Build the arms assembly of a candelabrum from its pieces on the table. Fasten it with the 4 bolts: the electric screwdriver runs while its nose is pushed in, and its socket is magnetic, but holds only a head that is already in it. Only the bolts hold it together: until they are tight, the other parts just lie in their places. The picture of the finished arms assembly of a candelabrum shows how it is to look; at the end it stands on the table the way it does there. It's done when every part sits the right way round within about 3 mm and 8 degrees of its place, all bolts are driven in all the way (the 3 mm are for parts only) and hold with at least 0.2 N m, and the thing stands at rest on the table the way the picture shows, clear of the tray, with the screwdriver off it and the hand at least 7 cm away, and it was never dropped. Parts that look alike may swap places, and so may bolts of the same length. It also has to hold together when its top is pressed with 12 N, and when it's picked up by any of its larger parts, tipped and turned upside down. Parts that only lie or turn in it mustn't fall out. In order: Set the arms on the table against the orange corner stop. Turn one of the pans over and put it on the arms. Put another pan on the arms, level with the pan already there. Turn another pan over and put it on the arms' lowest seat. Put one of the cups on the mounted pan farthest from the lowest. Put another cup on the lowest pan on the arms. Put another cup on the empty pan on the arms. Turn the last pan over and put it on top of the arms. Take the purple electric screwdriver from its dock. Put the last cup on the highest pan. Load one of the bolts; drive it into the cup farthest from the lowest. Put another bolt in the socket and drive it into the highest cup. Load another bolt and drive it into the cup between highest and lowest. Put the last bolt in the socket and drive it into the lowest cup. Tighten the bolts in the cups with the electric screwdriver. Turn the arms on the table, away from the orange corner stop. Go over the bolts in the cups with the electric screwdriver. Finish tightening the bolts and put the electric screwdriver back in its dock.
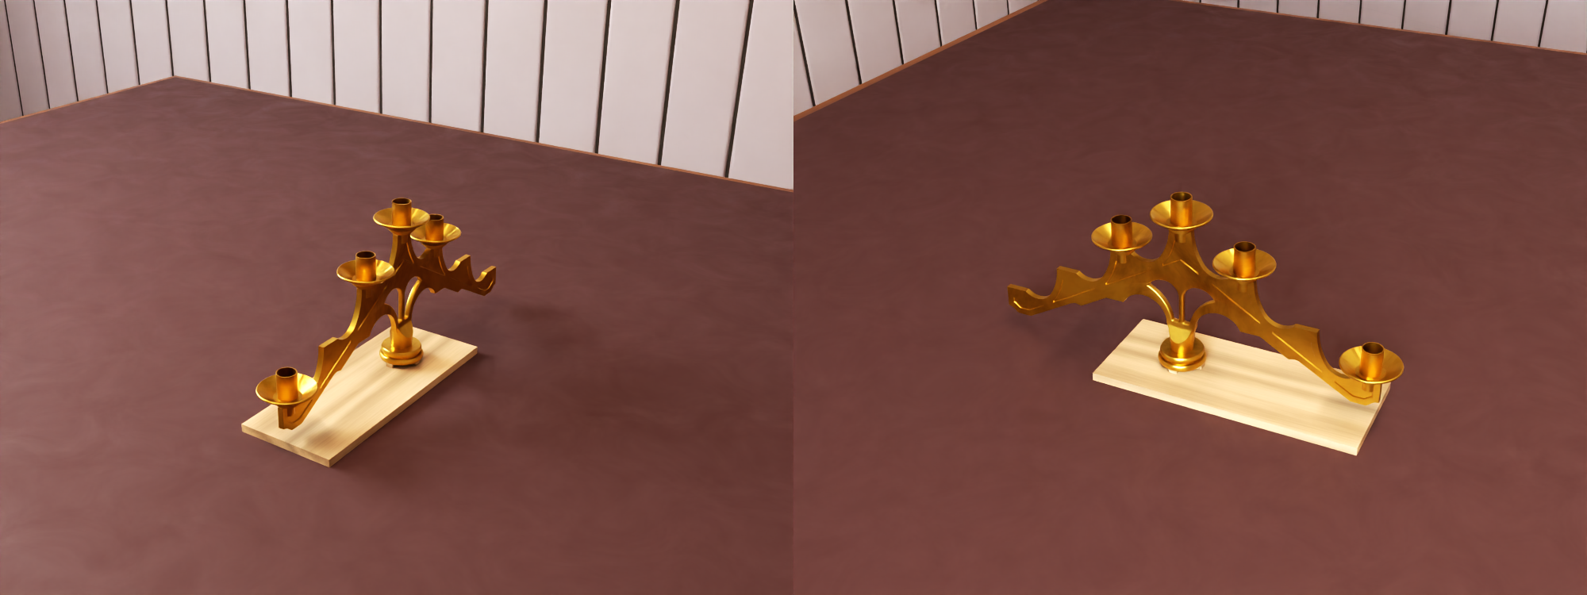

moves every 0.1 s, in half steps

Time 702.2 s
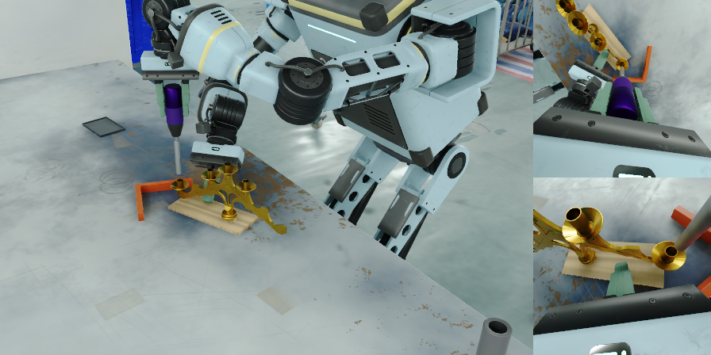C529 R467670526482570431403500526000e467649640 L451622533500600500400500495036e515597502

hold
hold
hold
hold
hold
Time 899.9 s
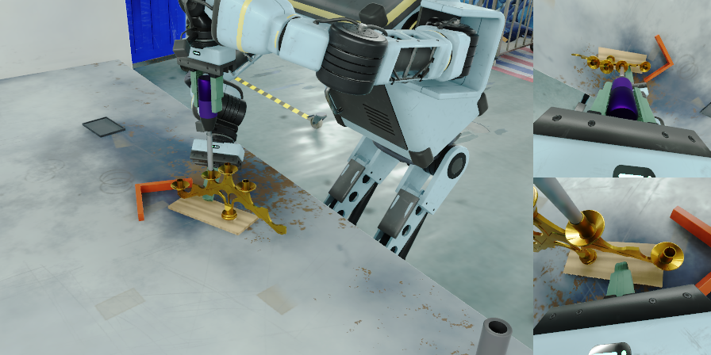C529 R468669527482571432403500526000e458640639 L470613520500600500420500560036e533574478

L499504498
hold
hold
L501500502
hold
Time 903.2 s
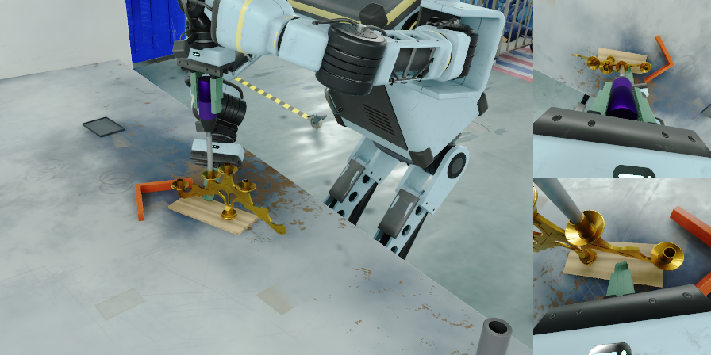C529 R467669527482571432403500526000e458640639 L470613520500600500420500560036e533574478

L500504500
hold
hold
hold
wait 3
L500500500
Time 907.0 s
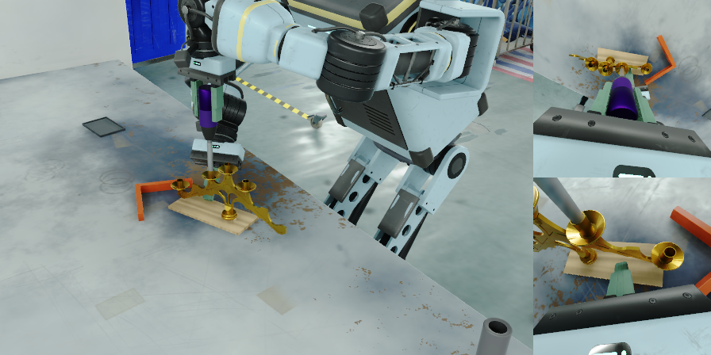C529 R468669527482571432403500526000e458640639 L470618520500600500420500560036e533577477

L500494500
hold
hold
hold
Le491546503
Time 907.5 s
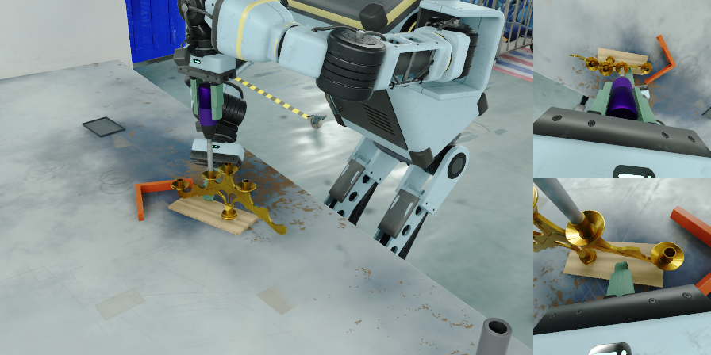C529 R468669527482571432403500526000e458640639 L470617520500600500420500560036e533576477

hold
hold
hold
hold
hold
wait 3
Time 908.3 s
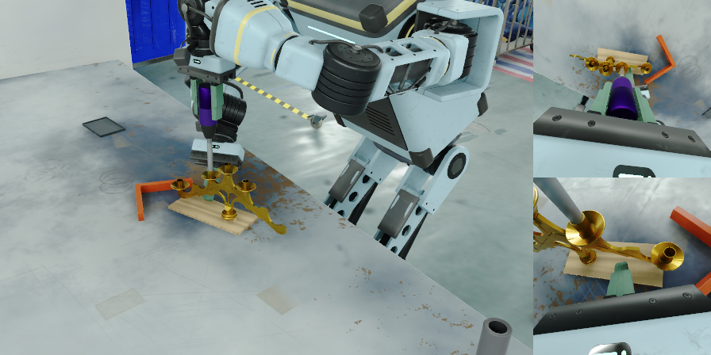C529 R468669527482571432403500526000e458640639 L470617520500600500420500560036e532582478

hold
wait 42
R500502500
R498506501
R498510501
R498512501
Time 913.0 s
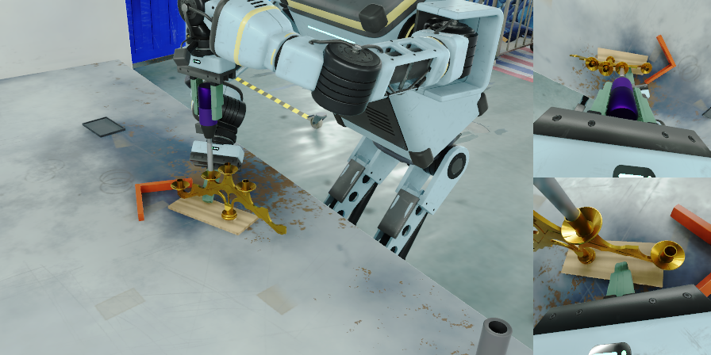C529 R467670527482570431403500526000e459641639 L470617520500600500420500560036e532582478

R501510502
R501514502
L499492498
R501514502 L500482500e502478499
Re502500499 L500466500e504458501
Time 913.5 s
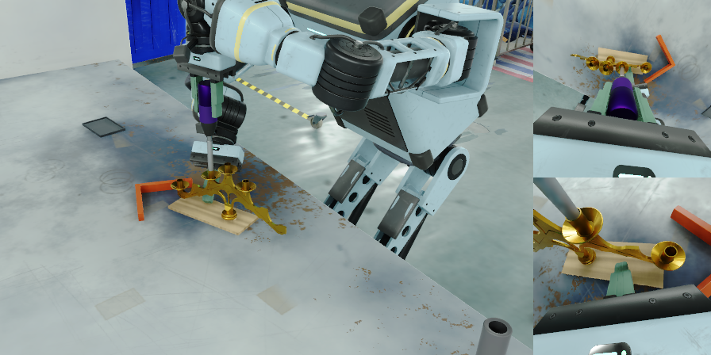C529 R467670527482569430403500526000e458642639 L470615520501600500420500560036e532580478

L500456500e506452504
L500460500e506454504
L501484502
L501490502e503486501
Re497510499
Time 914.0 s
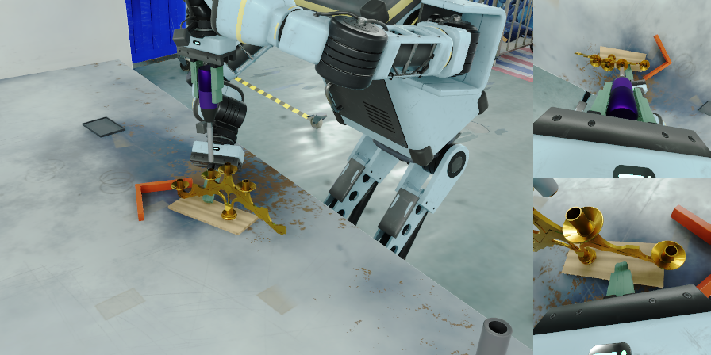C529 R467670527482570431403500526000e459639640 L470608520500600500420500560036e533571479

Le502496499
hold
hold
hold
hold
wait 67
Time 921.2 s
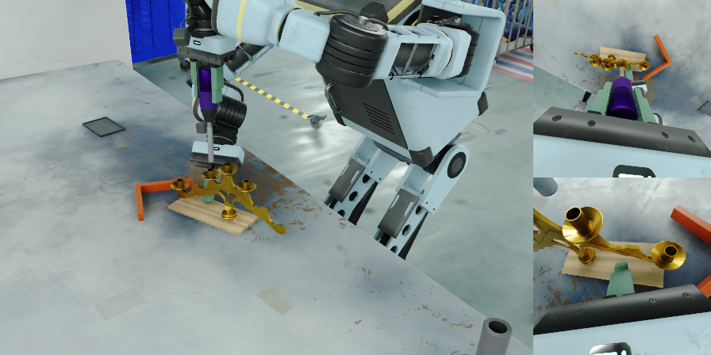C529 R467670527482570431403500526000e459640640 L470608520500600500420500560036e533571479

hold
hold
hold
hold
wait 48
R501510502
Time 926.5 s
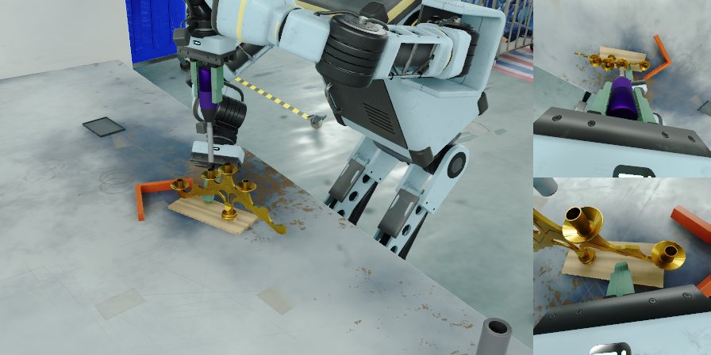C529 R467670527482570431403500526000e459640640 L470608520500600500420500560036e533571479

R501506502
R503492501500500500500
R504474499494500502500
R505452496485500505500
R509434497477500506500
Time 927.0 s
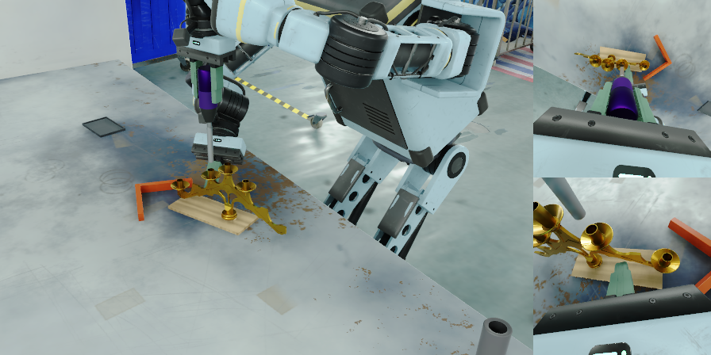C529 R468665527481566427403500526000e459640641 L470608520500600500420500560036e533571479

R514426497471500508500
R516424499468500511500
R516428499468500511500e508516518
R512436498471500508500
R508450497477500506500
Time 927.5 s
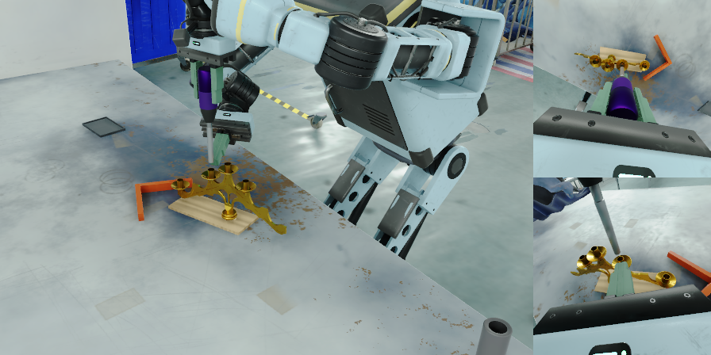C529 R472644526477539411403501526000e461643645 L470608520500600500420500560036e533572479

R504466499485500505500 L500496500
R502484499492500503500
hold
hold
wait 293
L500502500
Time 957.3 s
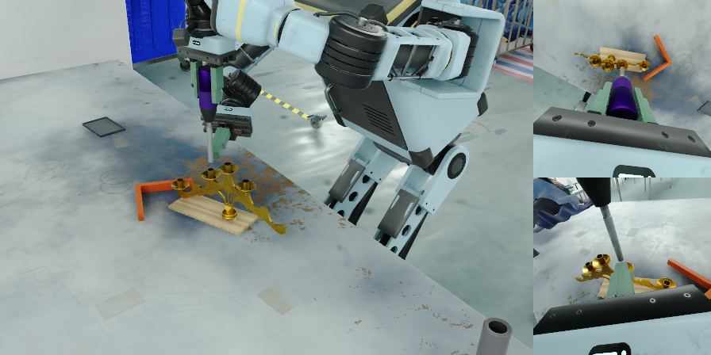C529 R472641526476534409403500526000e462644646 L470608520500600500420500560036e533571479

L500506500
L498512501
L498514501
L498514501
L500510500
